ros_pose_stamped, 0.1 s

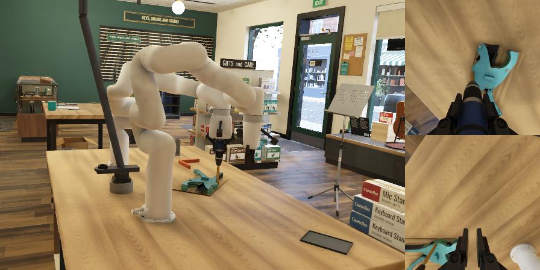R 431 -331 961, 1 0 -100, -70 -71 0, 14. L 421 -90 955, 0 -1 -100, -86 50 -1, 35. Camera -349 -1552 1293, 42 89 -17, 91 -41 6
right_pose: {position: {x: 0.4310, y: -0.3313, z: 0.9613}, orientation: {x: 0.925, y: -0.379, z: 0.004, w: 0.000}}
right_gripper: {position: 0.0135}
left_pose: {position: {x: 0.4207, y: -0.0898, z: 0.9554}, orientation: {x: 0.499, y: -0.867, z: 0.004, w: 0.001}}
left_gripper: {position: 0.0346}

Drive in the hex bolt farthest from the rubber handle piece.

left_pose: {position: {x: 0.4203, y: -0.0889, z: 0.9488}, orientation: {x: 0.499, y: -0.866, z: 0.007, w: 0.000}}
left_gripper: {position: 0.0204}
